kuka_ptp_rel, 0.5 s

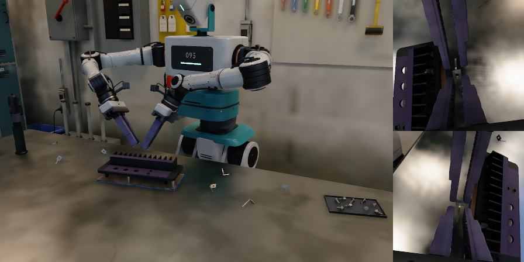R joints 83 49 -96 107 -71 52 -70, 423 -59 89, -5 61 -79, 89 38 24, 15. L joints 89 28 -104 126 -129 63 39, 407 -18 80, 38 -36 -85, -89 -40 -23, 13. Torso joints 307. Base. Camera 1260 807 495, -78 -55 -29, -57 82 0

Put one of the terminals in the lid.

R: PTP_REL {A1 0.67, A2 1.17, A3 0.72, A4 0.24, A5 1.08, A6 1.35, A7 -0.68}
R: GRIP(9.2)
L: GRIP(0.3)
